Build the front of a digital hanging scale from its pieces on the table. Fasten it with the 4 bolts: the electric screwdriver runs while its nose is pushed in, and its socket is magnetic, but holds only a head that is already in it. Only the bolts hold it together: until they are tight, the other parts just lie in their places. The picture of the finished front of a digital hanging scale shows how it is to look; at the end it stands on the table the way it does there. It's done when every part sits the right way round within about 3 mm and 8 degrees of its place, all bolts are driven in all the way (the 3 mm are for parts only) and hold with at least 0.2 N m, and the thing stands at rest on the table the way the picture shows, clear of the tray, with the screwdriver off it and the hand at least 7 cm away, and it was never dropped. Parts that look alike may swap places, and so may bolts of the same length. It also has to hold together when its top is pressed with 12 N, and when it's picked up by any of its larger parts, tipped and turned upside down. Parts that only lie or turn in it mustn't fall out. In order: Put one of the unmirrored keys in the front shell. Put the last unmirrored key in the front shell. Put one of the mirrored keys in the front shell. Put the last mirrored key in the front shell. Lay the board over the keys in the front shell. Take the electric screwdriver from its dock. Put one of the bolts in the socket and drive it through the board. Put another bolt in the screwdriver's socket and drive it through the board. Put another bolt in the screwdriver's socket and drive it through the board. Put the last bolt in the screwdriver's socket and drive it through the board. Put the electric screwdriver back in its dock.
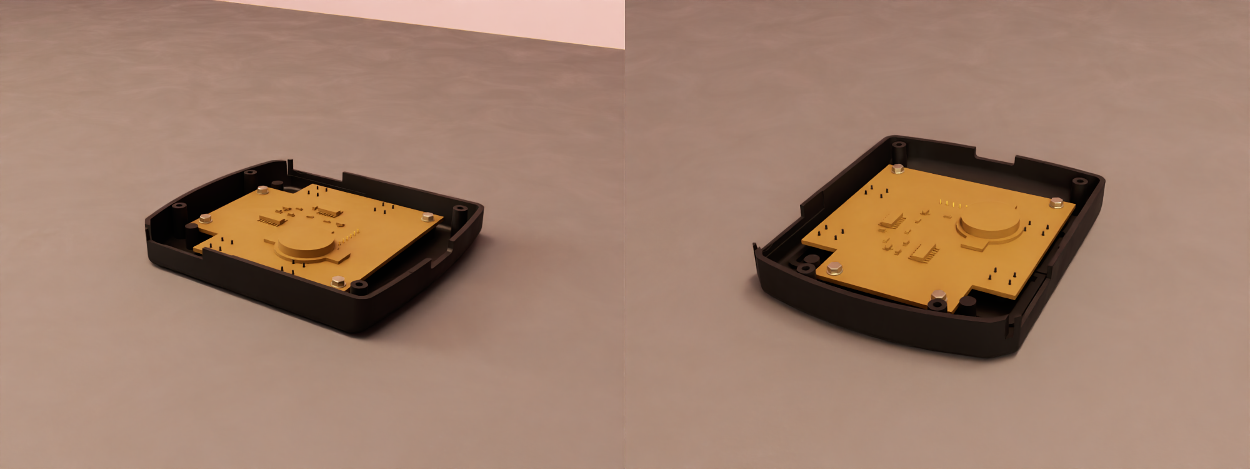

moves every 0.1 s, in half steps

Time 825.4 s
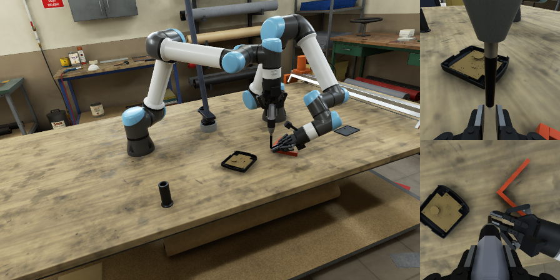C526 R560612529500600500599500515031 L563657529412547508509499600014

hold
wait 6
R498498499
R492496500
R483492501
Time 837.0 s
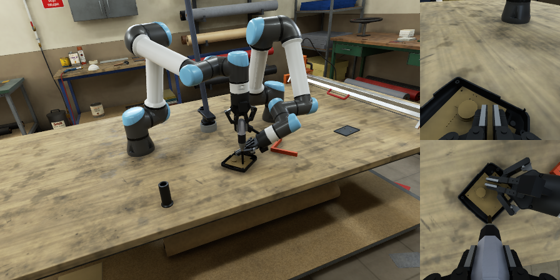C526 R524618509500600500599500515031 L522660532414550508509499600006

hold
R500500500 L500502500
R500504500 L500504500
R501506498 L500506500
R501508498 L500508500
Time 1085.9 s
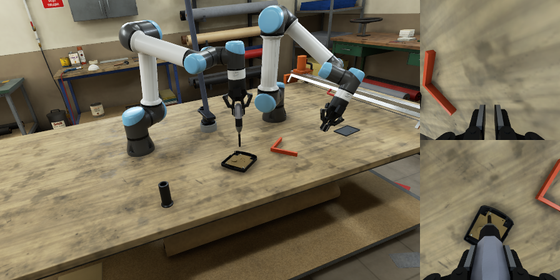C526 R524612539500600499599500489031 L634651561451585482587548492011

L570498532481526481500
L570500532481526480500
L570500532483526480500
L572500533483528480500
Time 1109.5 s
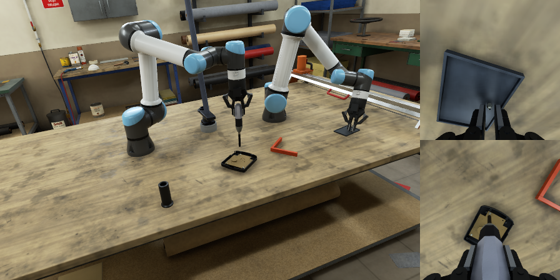C526 R524612539500600499599500489031 L676664579475593473576501435011

hold
hold
hold
L499502497
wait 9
L498502499500500500496
hold
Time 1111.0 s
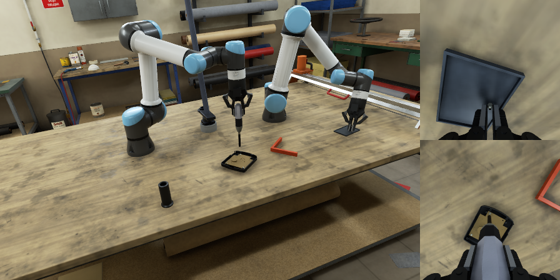C526 R524612539500600499599500489031 L676664579475593473576501435006

hold
hold
L500502500
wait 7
L499502502
L500502506
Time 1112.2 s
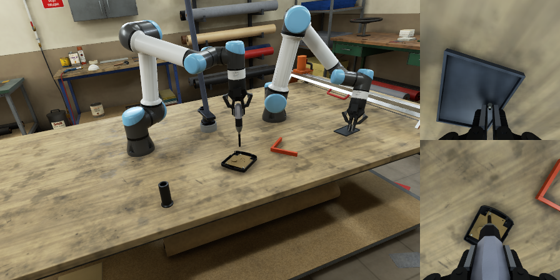C526 R524612539500600499599500489031 L676664580475593473576501435006

L499502510
L500502513
L501500511
hold
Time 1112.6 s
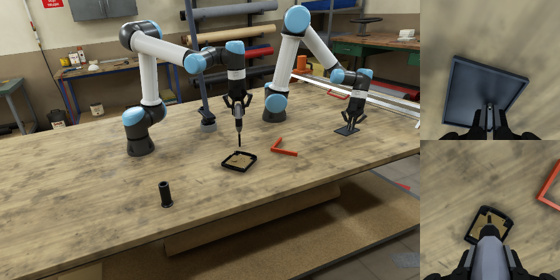C526 R524612539500600499599500488031 L676664582475593473576501435006

hold
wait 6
L500500500500500500505
hold
hold
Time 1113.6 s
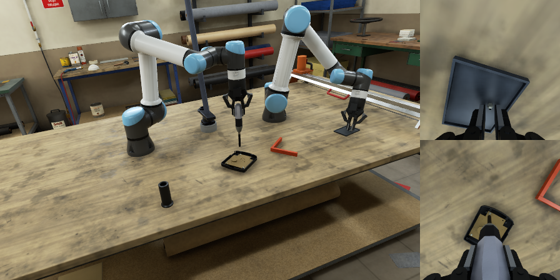C526 R524612539500600499599500489031 L676664582475593473576501435011

hold
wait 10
L500500500501500498500
L500500500504500495500
L497500497509500492500
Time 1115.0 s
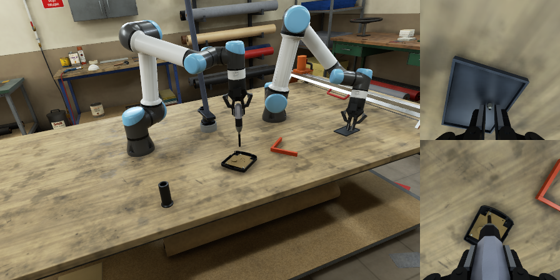C526 R524612539500600499599500489031 L676664582476593473576501435011

L494500494514500490500
L494500494514500488500
L495500494514500488500
L495500494511500491500
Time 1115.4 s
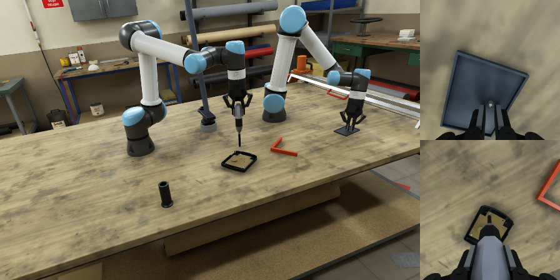C526 R524612539500600499599500489031 L675664581484597483576501435011

L497500495506500494500
hold
hold
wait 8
L500502500
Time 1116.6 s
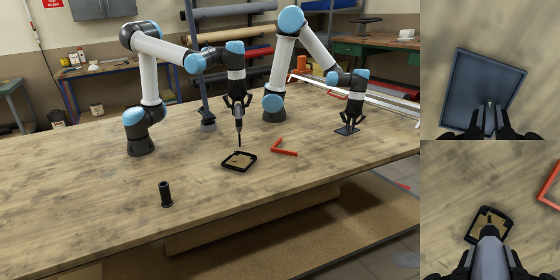C526 R524612539500600499599500489031 L674664580487598486576501435011

L500504500
hold
L500502500
L500502500
L500504500
hold
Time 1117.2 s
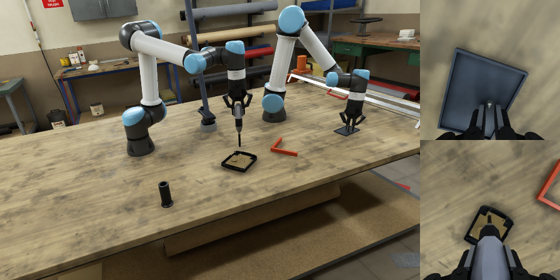C526 R524612539500600499599500489031 L674665580487598486576500435011

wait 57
L500504500500500500495
L500504500500500500495
L500504500502500501495
hold
hold
L500504500500500500489
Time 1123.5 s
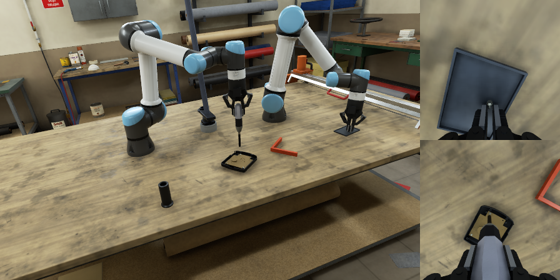C526 R524612539500600499599500489031 L674665580487598487576501435006

hold
hold
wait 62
L499502502
L498492499
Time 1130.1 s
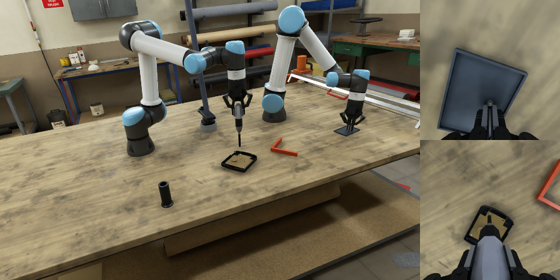C526 R524612539500600499599500489031 L674665580487598487576501435002

L496480499499500502500
L493464496499498502500
L486458490501494504500
L471466479505486510500
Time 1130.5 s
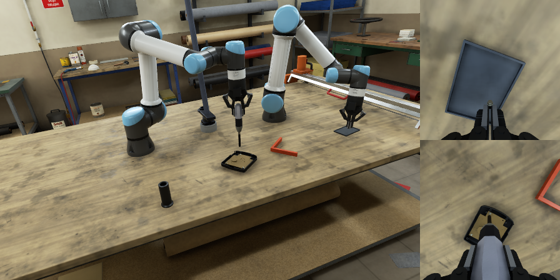C526 R524612539500600499599500488031 L673660579487598486577501436002

L455480469510478516500
L445490462513472519500
L440494458512470521500
L438494458512470521500
